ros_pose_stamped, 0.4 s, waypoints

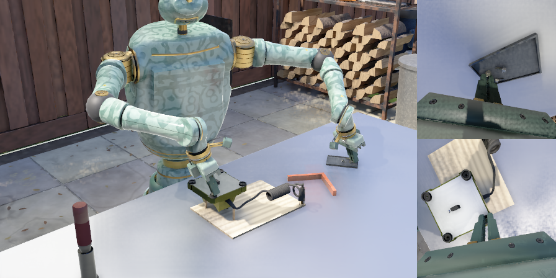R 593 -112 880, 0 33 -94, 100 -1 0, 7. L 447 528 779, -4 39 -92, -99 -10 0, 4. Base. Camera 1804 -674 1623, -84 38 -40, 42 91 -2
right_pose: {position: {x: 0.5930, y: -0.1116, z: 0.8799}, orientation: {x: -0.701, y: -0.693, z: -0.118, w: 0.119}}
right_gripper: {position: 0.0070}
left_pose: {position: {x: 0.4472, y: 0.5285, z: 0.7795}, orientation: {x: -0.727, y: 0.657, z: 0.148, w: 0.134}}
left_gripper: {position: 0.0036}
base: {forward: 0.0000, left: 0.0000, turn_left: 0.000}

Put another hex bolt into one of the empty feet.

right_pose: {position: {x: 0.5901, y: -0.1115, z: 0.8762}, orientation: {x: -0.700, y: -0.693, z: -0.122, w: 0.121}}
right_gripper: {position: 0.0000}
left_pose: {position: {x: 0.4470, y: 0.5283, z: 0.7804}, orientation: {x: -0.727, y: 0.657, z: 0.148, w: 0.135}}
left_gripper: {position: 0.0000}
base: {forward: 0.0000, left: 0.0005, turn_left: 0.000}
